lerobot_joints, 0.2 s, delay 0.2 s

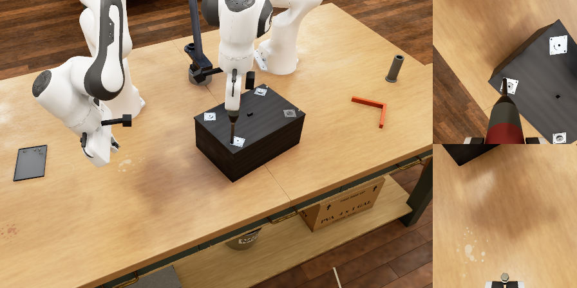R joints -81 -16 58 151 49 56 -131, 433 -457 184, 8 44 -90, 95 -30 -6, 2. L joints 33 23 15 90 -5 67 -71, 528 -122 318, -1 -2 -100, -86 50 0, 36. Camera 1279 -528 998, -64 30 -71, 43 91 0
{"right_j1.pos": -81.0, "right_j2.pos": -15.6, "right_j3.pos": 58.4, "right_j4.pos": 151.4, "right_j5.pos": 49.0, "right_j6.pos": 56.3, "right_j7.pos": -131.1, "right_grip.pos": 3, "left_j1.pos": 32.9, "left_j2.pos": 23.1, "left_j3.pos": 15.1, "left_j4.pos": 90.0, "left_j5.pos": -4.7, "left_j6.pos": 67.4, "left_j7.pos": -71.4, "left_grip.pos": 44}

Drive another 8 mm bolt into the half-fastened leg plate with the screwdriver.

{"right_j1.pos": -70.6, "right_j2.pos": -25.1, "right_j3.pos": 56.9, "right_j4.pos": 152.3, "right_j5.pos": 62.3, "right_j6.pos": 67.4, "right_j7.pos": -124.2, "right_grip.pos": 4, "left_j1.pos": 32.9, "left_j2.pos": 23.1, "left_j3.pos": 15.1, "left_j4.pos": 90.6, "left_j5.pos": -4.6, "left_j6.pos": 66.5, "left_j7.pos": -71.4, "left_grip.pos": 0}
